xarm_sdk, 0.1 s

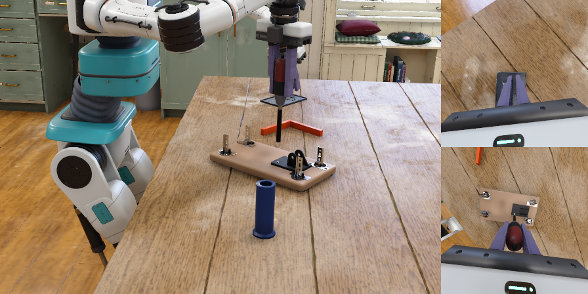R 498 -232 223, 1 1 -100, 82 -57 0, 33. L 552 442 47, 26 31 -91, 86 -51 7, 9. Base. Camera 485 -1640 619, -9 93 -36, 100 10 1
right.set_servo_cartesian([498.4, -232.2, 222.6, -179.9, -1.0, 55.0])
right.set_gripper_position(217)
left.set_servo_cartesian([551.7, 441.6, 46.8, 175.5, -23.7, 61.1])
left.set_gripper_position(63)
base.move(0.0, 0.0, 0.0)

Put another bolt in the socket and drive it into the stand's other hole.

right.set_servo_cartesian([498.4, -232.2, 241.6, -180.0, -1.0, 55.0])
right.set_gripper_position(0)
left.set_servo_cartesian([547.7, 435.2, 47.8, 168.8, -19.8, 81.1])
left.set_gripper_position(64)
base.move(-0.2, 0.0, 0.0)
